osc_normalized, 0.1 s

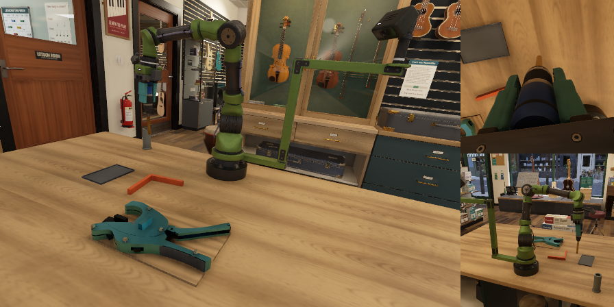R 100 -318 271, -1 -10 -100, -100 4 1, 37. Camera 854 318 388, -89 -32 -31, -37 93 9

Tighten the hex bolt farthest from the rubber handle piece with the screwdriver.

[0.115, 0.081, -0.003, 0.010, -0.009, 0.080, 0.98]
